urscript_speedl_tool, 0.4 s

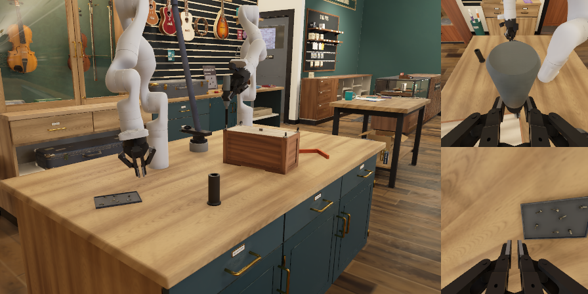R -274 368 1141, 9 99 13, -95 13 -27, 10. L 36 149 1554, -49 64 -59, -77 0 64, 30. Camera 464, 0 24 97, 100 -1 0

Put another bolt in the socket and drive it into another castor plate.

speedl(in_tool([-0.004, 0.089, 0.054, -0.23, 0.22, 0.53]), a=5) # right
rq_move(226) # right
speedl(in_tool([0.000, 0.000, 0.000, 0.00, 0.00, 0.00]), a=5) # left
rq_move(255) # left
